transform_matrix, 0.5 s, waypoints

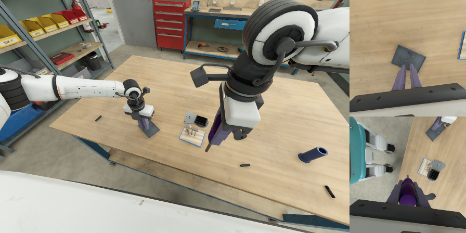R 341 -79 269, 0 0 -100, 100 -1 0, 37. L 467 236 37, 0 0 -100, -8 -100 0, 14. Base. Head 10 51. Camera 145 13 578, 61 11 -78, 17 -98 0
right matrix: 0.006 1.000 0.005 0.341 1.000 -0.006 0.005 -0.079 0.005 0.005 -1.000 0.269; gripper: 0.037
left matrix: 0.997 -0.079 0.000 0.467 -0.079 -0.997 0.001 0.236 0.000 -0.001 -1.000 0.037; gripper: 0.014
base: 0.000 0.000 0.000
head: 0.174 0.897

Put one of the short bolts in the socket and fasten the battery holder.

right matrix: 0.002 1.000 0.000 0.341 1.000 -0.002 -0.001 -0.079 -0.001 0.000 -1.000 0.270; gripper: 0.000
left matrix: 0.997 0.079 0.006 0.470 0.079 -0.997 0.003 0.230 0.006 -0.003 -1.000 0.018
head: 0.158 0.894
